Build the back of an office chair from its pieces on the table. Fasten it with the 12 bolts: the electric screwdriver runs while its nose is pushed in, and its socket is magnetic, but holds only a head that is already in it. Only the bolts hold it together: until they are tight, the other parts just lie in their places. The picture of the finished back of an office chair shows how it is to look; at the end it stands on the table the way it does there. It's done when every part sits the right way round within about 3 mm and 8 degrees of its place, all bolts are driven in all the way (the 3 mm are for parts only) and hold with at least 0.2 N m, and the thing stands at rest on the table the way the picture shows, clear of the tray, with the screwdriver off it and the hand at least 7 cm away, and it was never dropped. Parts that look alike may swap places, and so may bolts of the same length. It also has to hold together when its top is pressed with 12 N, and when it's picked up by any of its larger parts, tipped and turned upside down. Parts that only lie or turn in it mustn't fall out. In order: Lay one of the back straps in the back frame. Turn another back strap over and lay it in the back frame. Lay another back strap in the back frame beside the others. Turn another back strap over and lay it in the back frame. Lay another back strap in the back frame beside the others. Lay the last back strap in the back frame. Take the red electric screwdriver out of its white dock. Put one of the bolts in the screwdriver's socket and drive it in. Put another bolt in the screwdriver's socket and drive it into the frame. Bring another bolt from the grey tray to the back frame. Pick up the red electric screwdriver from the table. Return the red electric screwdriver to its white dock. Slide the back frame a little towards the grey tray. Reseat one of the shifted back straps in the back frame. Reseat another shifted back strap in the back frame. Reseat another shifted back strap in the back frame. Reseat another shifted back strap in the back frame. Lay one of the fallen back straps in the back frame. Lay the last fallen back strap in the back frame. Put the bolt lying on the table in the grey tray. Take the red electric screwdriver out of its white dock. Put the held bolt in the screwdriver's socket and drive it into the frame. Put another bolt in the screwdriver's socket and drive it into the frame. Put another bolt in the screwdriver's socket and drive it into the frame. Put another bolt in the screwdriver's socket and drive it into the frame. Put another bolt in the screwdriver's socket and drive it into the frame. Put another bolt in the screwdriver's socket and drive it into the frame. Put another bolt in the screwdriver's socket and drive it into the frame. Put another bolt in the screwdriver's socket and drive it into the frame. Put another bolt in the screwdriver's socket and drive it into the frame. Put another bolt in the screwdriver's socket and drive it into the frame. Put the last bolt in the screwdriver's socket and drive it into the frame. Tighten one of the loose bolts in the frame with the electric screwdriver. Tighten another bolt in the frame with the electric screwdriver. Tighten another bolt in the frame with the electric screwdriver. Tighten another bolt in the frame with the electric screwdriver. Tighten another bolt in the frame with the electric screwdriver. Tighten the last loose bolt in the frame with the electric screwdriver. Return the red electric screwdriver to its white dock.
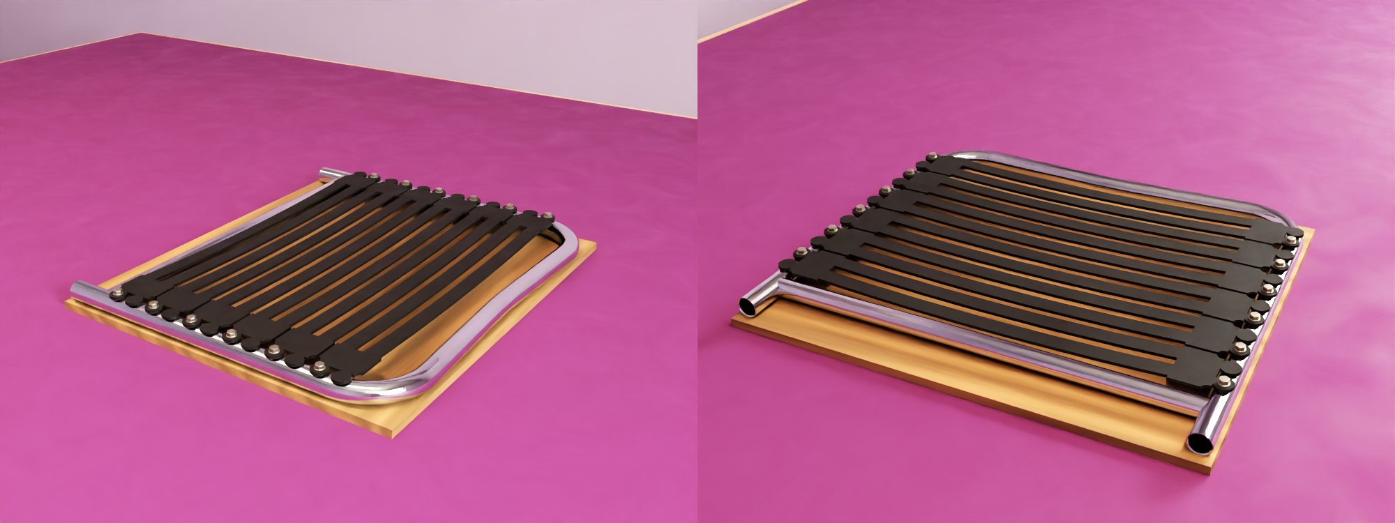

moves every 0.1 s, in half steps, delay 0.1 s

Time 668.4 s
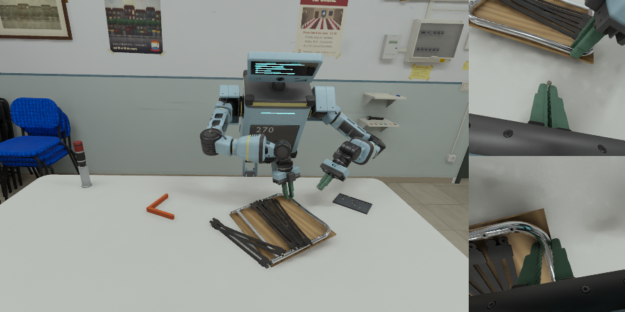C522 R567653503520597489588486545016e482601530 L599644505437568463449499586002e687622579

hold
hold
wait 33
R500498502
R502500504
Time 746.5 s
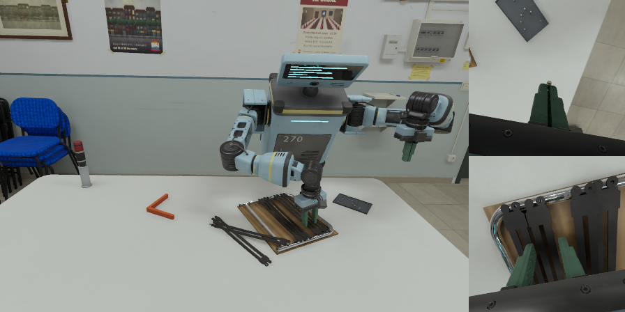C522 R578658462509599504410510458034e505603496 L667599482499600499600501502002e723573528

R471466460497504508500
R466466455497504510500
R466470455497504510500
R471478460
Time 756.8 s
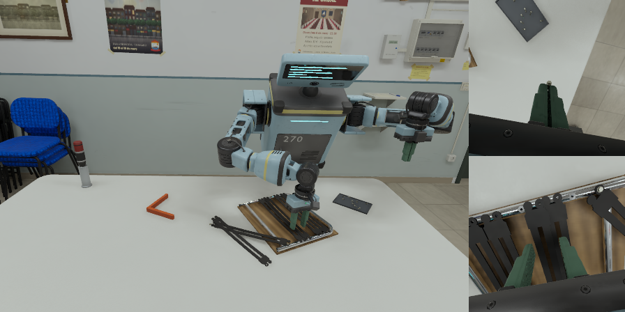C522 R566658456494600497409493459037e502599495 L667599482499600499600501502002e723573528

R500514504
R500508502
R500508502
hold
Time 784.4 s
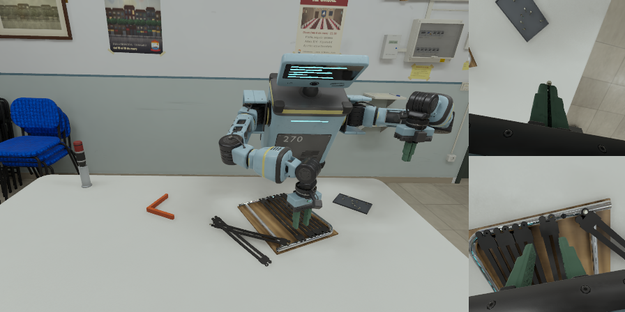C522 R566650448500600501409500458035e504596494 L667599482499600499600501502002e723573528

R484530523500502500500
R486530521
R487528517
R491524513500500498500
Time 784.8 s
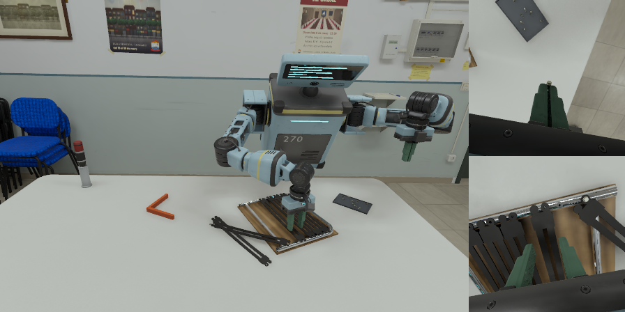C522 R562656453500600500409500459035e499599497 L667599482499600499600501502002e723573528

R497516508
R498510504
R498506500
hold
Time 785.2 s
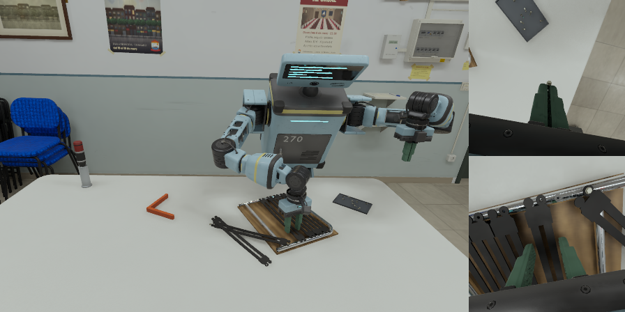C522 R561660455501600500409501459035e497602498 L667599482499600499600501502002e723573528

hold
R500500500
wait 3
R500502500
R502504500e502494498
hold
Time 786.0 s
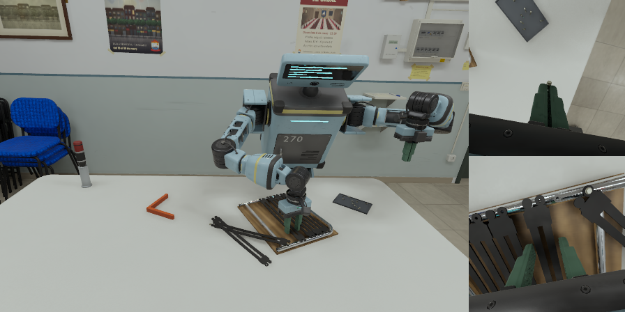C522 R561661455501600500409501459035e497602498 L667599482499600499600501502002e723573528

hold
hold
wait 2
R500500500500500500496
hold
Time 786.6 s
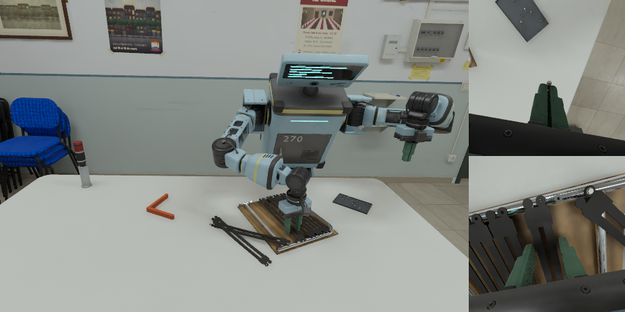C522 R561661454501600500409501459035e497601498 L667599482499600499600501502002e723572528

R500500500500500500496
hold
R500500500500500500496
hold
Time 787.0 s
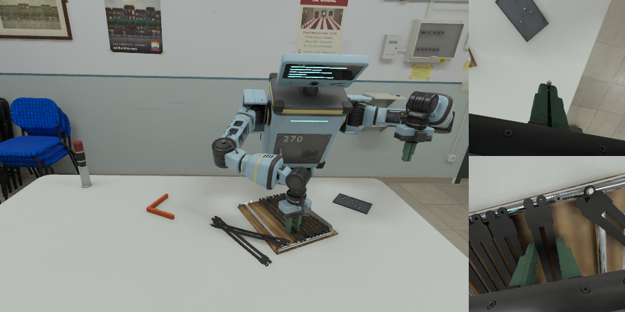C522 R561661454501600500409501459028e497601498 L667599482499600499600501502002e723572528

hold
hold
hold
hold
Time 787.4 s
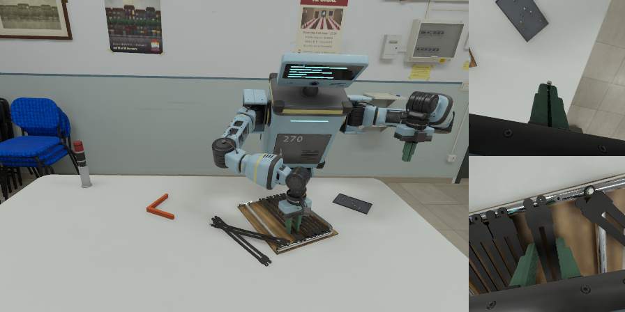C522 R561661454501600500409501459027e497601498 L667599482499600499600501502002e723572528

hold
hold
R500498500500500500490
R498494500
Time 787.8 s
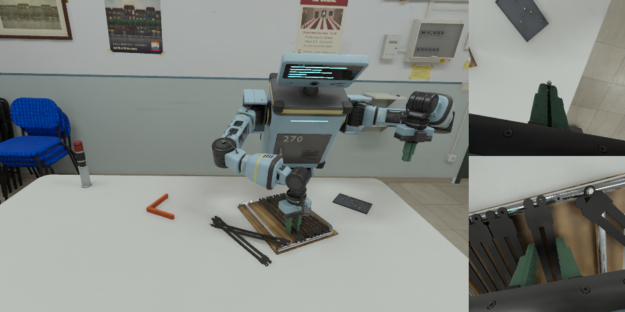C522 R561661454501600500409501459027e497601498 L667599482499600499600501502002e723572528

R498488500
R502482498
R507476493502500496500
R513470487503500492500
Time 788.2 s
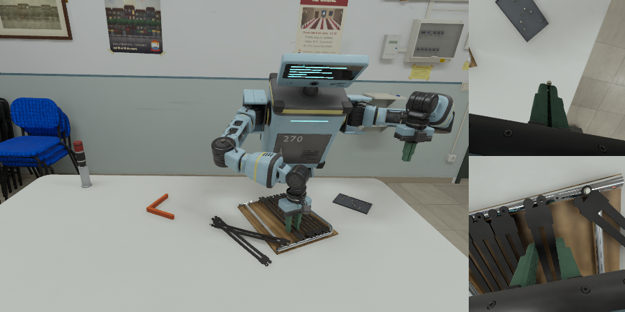C522 R561659454501600500409501459027e497600498 L667599482499600499600501502002e723572528

R519470480507498487500
R524474474509498483500
R524480474507498483500
R519484480503498488500
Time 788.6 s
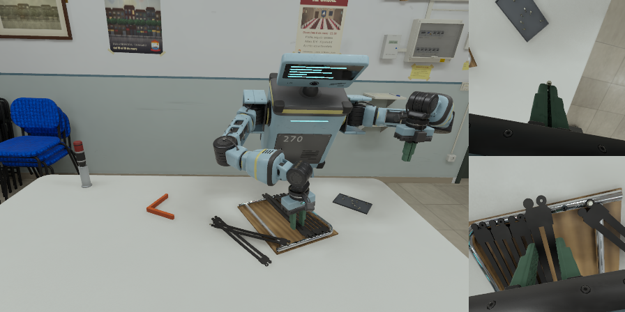C522 R565653450510599505410512458027e499598496 L667599482499600499600501502002e723572528

R511488487501500492500
hold
hold
hold
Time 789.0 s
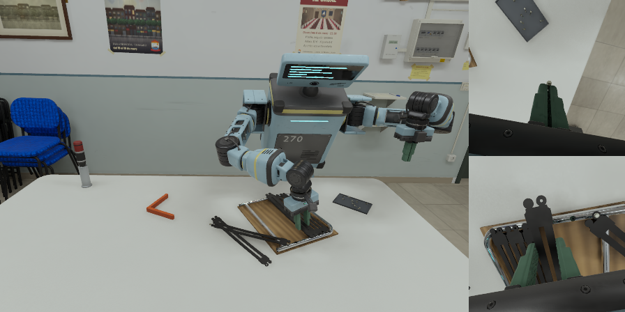C522 R568650447517598507411518458027e501598495 L667599482499600499600501502002e723572528

hold
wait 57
R498504504502500500500
R495508508504500498500
R491516517504498496500
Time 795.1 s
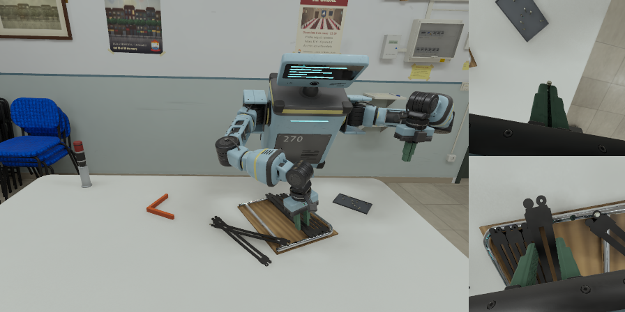C522 R567651448517598508411519458027e501598496 L667599482499600499600501502002e723572528

R492522525506498494500
R490528529505498492500
R488530531507498491500
R488528525506500494500
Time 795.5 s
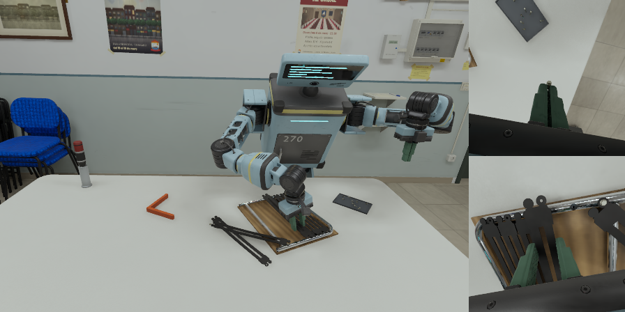C522 R565656453522597512413525458027e497602498 L667599482499600499600501502002e723572528

R493524519504500494500
R497518510
R500512504
hold
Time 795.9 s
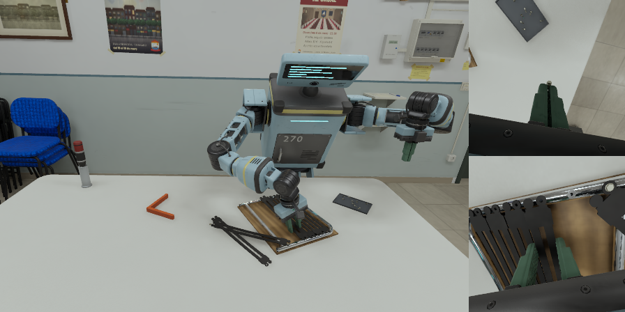C522 R564660457526596513414529458027e493605501 L667599482499600499600501502002e723572528

hold
hold
hold
hold
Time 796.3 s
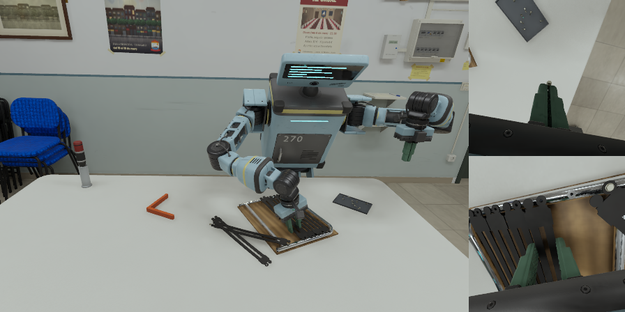C522 R564660457526596513414529458027e493605502 L667599482499600499600501502002e723572528

R500506502504498502515
R500506502504498502506
R500502500
R500498500500500500500
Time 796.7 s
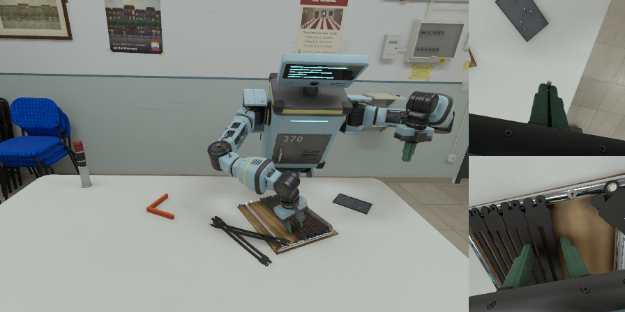C522 R564661457526596515414529458034e493606501 L667599482499600499600501502002e723572528

hold
hold
hold
hold
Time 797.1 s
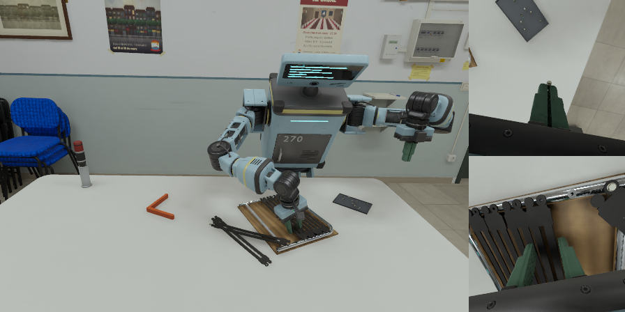C522 R564661457526596514414529458033e493606501 L667599482499600499600501502002e723572528

hold
hold
hold
hold
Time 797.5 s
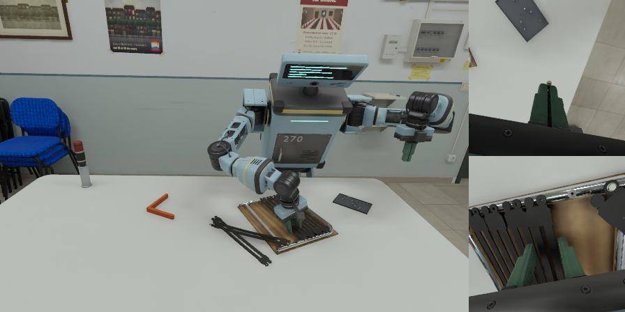C522 R564661457525596514414529458033e493605501 L667599482499600499600501502002e723572528

hold
R500498500
R498494500
R496484498500500500505
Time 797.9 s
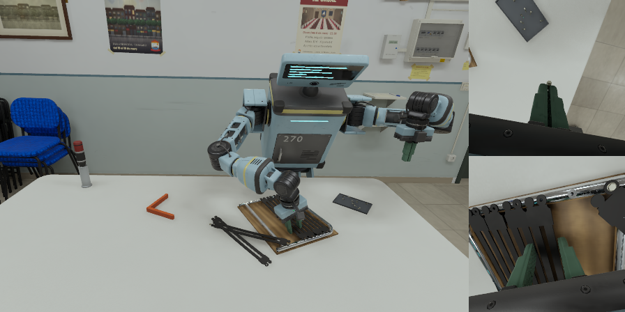C522 R564661457525596515414529458033e493605501 L667599482499600499600501502002e723572528

R490472495
R479462490
R467454485
R458448479
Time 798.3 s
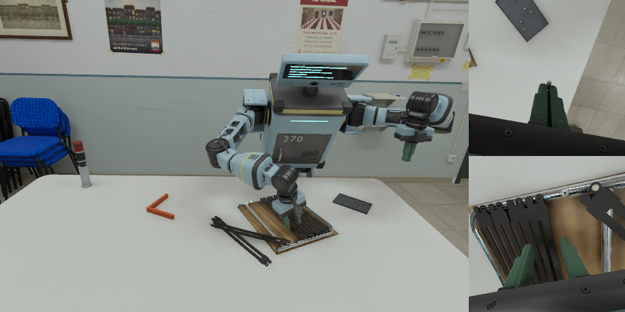C522 R560654455525596514414529458038e491603501 L667599482499600499600501502002e723572528

R456450479
R461460483
R473472488
R483482491
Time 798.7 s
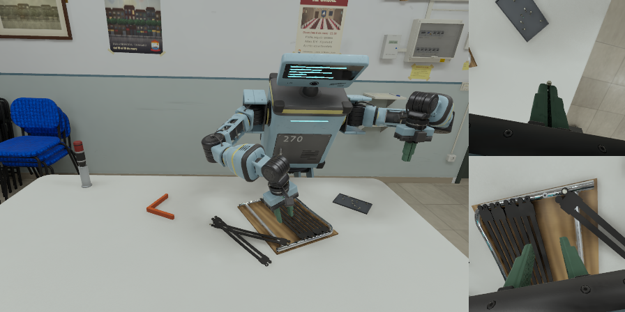C522 R552644451526596514414529458038e488597502 L667599482499600499600501502002e723572528

R492492495
hold
hold
hold
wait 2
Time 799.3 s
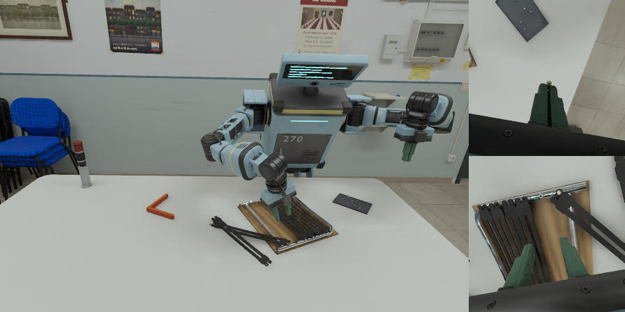C522 R550642450525596514414529458038e487596502 L667599482499600499600501502002e723572528

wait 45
R500500500500500500504
R493504493498498502500
R483508483498496504500
R467512468496492506500
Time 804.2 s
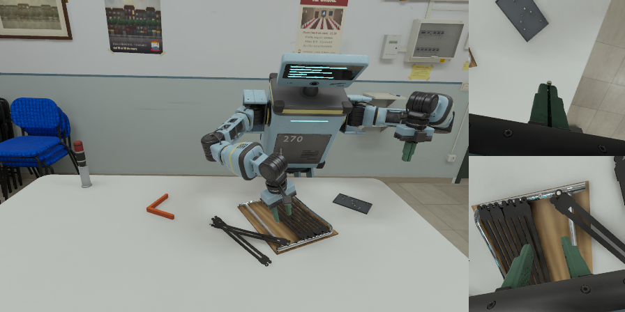C522 R550643450525596514414528457042e487596501 L667599482499600499600501502002e723572528

R454516454495486510500
R443522438493482513500
R440526431491480515500
R443526434493482515500
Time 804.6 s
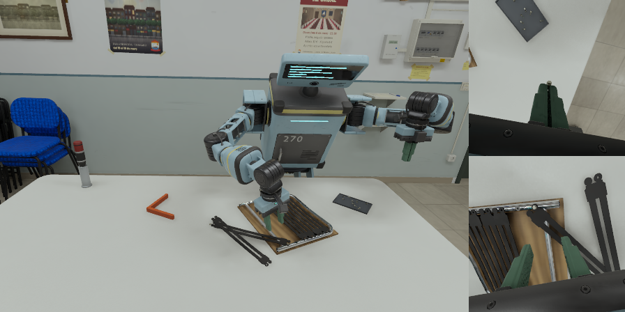C522 R540646440517598513417521448042e491595499 L667599482499600499600501502002e723572528

R449520444493484515500
R460516457495488510500
R474512472496492506500
R487508485
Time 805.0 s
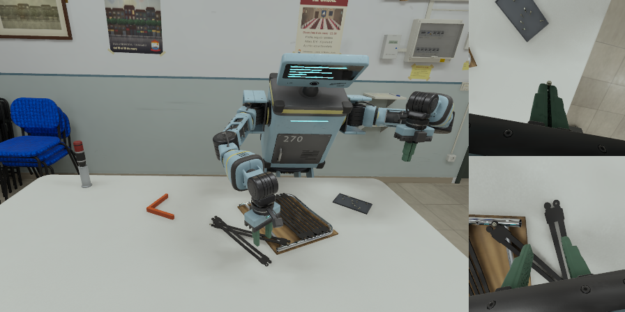C522 R529651427507599510422511438042e500593495 L667599482499600499600501502002e723572528

R498502494498498502500
hold
hold
hold
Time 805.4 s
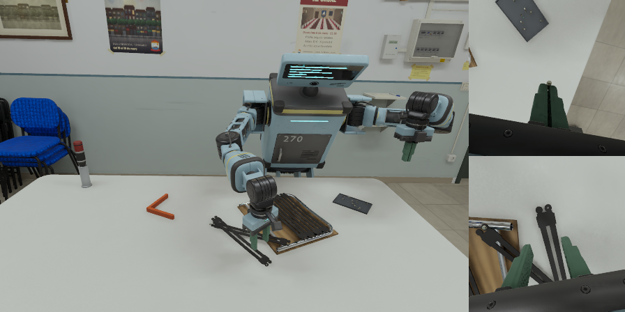C522 R528652425505599509424509436042e502593494 L667599482499600499600501502002e723572528

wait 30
R498502502500500500494
R496506504
R495512508498500500500
R493518513496500502500
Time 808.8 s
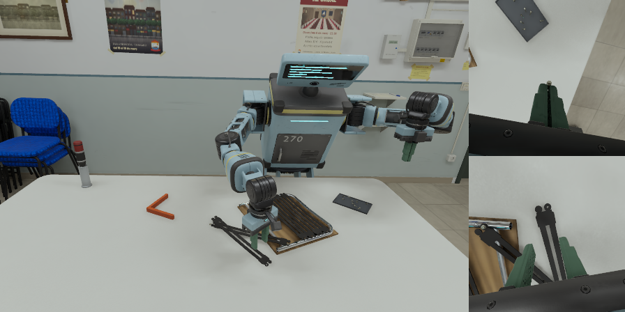C522 R527652426504599509424509436036e501593495 L667599482499600499600501502002e723572528

R489526517
R487532519496500502500
R487534517
R491532515498500502500
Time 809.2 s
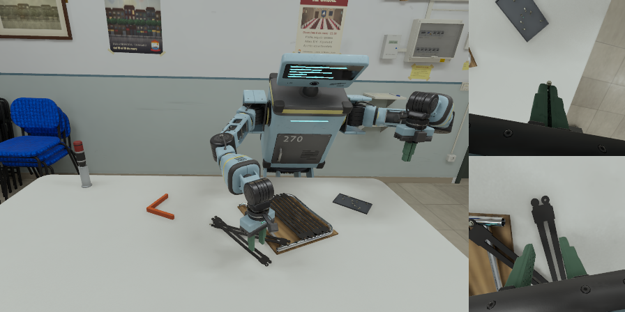C522 R525658429503600506423506436036e495596498 L667599482499600499600501502002e723572528

R493526511
R496518506498500500500
R496512502
R498506500
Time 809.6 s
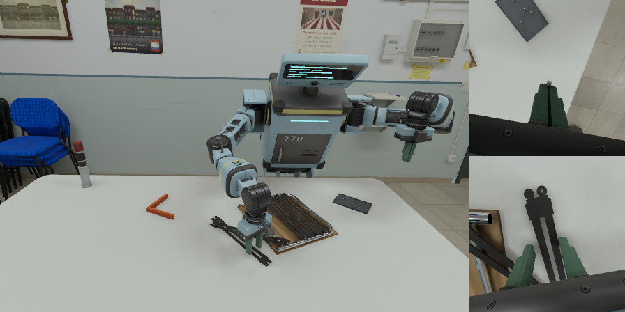C522 R524664432502600505423505436036e492599500 L667599482499600499600501502002e723572528

R500504498
hold
hold
hold
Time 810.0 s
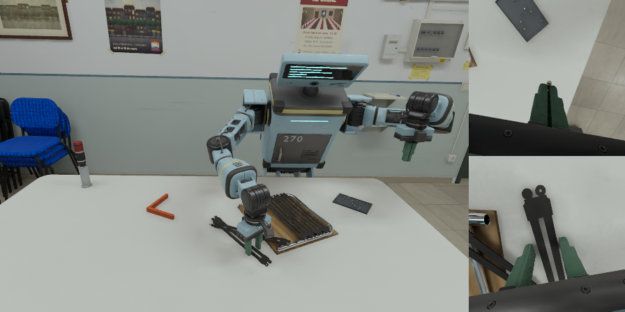C522 R523664432502600505423504436036e492599500 L667599482499600499600501502002e723572528

hold
hold
R500500500500500500496
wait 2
R498500500500500500496
hold
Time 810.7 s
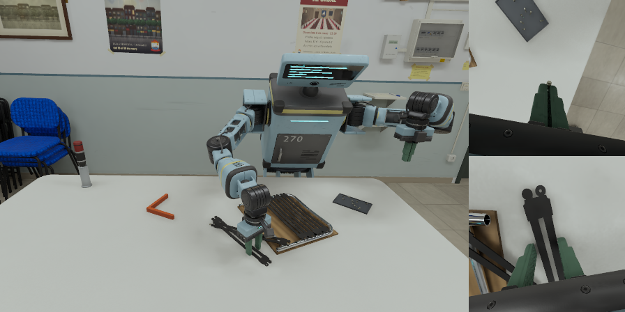C522 R523664432502600505423504436028e492599500 L667599482499600499600501502002e723572528

R500500500500500500496
hold
R500500500500500500496
hold
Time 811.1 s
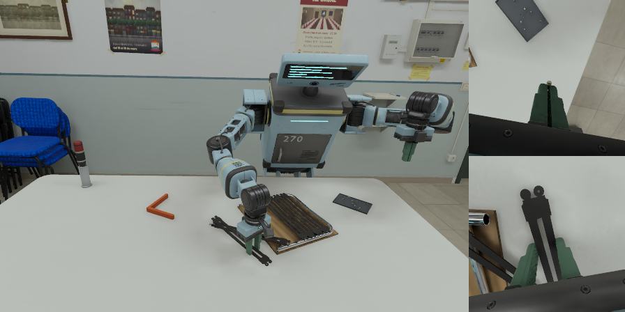C522 R523664432502600505423504436027e492599500 L667599482499600499600501502002e723572528

hold
hold
hold
hold
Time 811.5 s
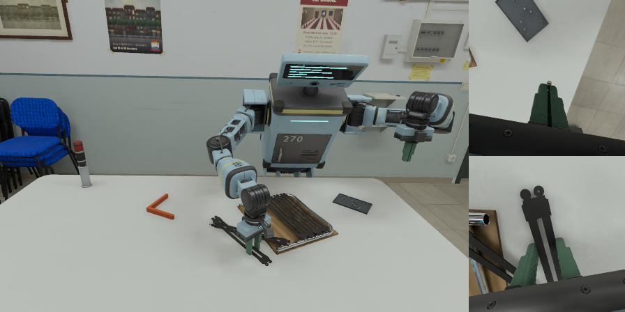C522 R523664432502600505423504436027e492599500 L667599482499600499600501502002e723572528

R500500500500500500490
R500496500
R500492500
R500484500
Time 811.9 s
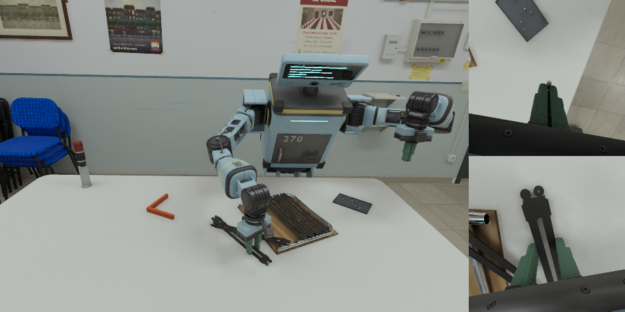C522 R523664432502600505423504436026e492599500 L667599482499600499600501502002e723572528

R500478500
R502466502
R504454504500502500500
R515450507500504500500
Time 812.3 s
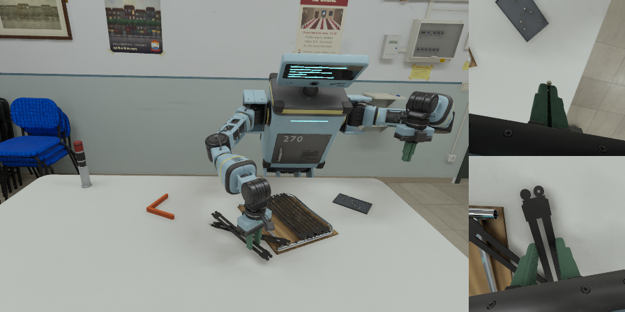C522 R524658432502600504423504436026e491597500 L667599482499600499600501502002e723572528

R527456512502506498500
R543472515502508498500
R560482517502512496500
R570490522502514496500
